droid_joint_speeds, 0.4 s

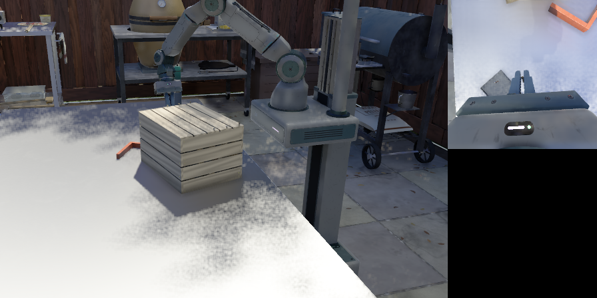R joints 30 47 -13 94 30 61 25, 486 -254 99, -2 41 -91, 100 8 1, 6. Torso joints 527. Base. Camera 855 1555 662, -30 -88 -37, -95 31 2

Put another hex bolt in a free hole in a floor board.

[0.02, 0.03, 0.29, -0.18, 0.20, 0.71, 0.10, 1.00, 0.000, 0.000, 0.000, 0.000]
